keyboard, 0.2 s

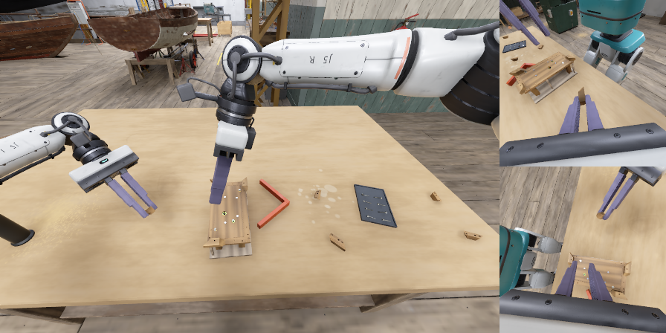R -74 312 249, -27 93 -26, -10 24 97, 28. L -265 398 261, 61 68 -41, -54 -2 -84, 14. Base. Camera 1252, 0 68 73, 100 0 0

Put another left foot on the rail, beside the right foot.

R> a5 r4 s9 i1 q7 j3 L> d15 r5 s9 i2 e4 l7 x5
